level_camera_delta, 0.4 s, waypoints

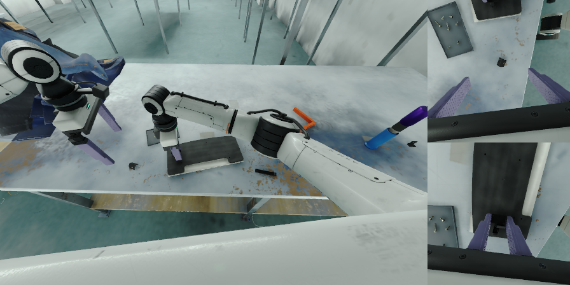R -145 495 307, 0 100 -1, 22 -1 -98, 32. L -336 386 277, 0 100 0, 22 0 -98, 128. Base. Head -6 54. Camera 532, 0 81 59, 100 0 0

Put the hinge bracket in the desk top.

R501503501501499501490 L500500500 B500500500
